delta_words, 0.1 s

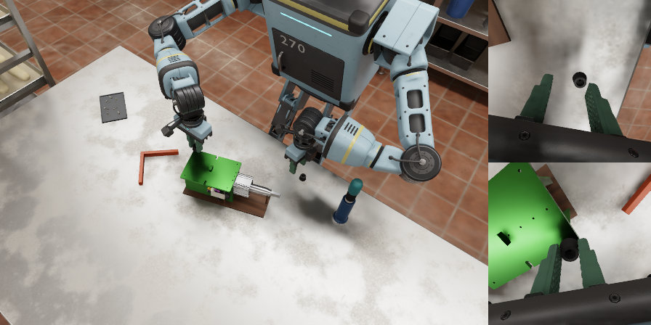R -134 928 732, 0 100 1, -79 0 61, 21. L 198 995 707, 0 100 -1, 71 1 71, 40. Base. Camera 1074, 2 81 58, 100 -2 0

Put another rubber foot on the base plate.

R left 1 down 11 near 2 tipaway 0 close 21 L right 24 down 30 away 3 ccw 7 B500500500
